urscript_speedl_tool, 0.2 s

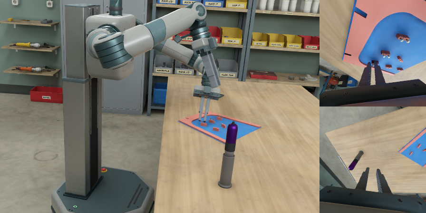R 220 320 1212, 36 90 -22, 40 6 91, 27. L 243 601 1586, -15 78 -61, 99 7 -15, 12. Base. Camera 632, 2 33 94, 100 -6 0

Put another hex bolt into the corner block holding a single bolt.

speedl(in_tool([0.000, 0.000, 0.000, 0.00, 0.00, 0.00]), a=5) # right
rq_move(201) # right
speedl(in_tool([0.002, 0.003, 0.000, 0.00, 0.00, 0.00]), a=5) # left
rq_move(213) # left
set_base([0.000, 0.000, 0.00])
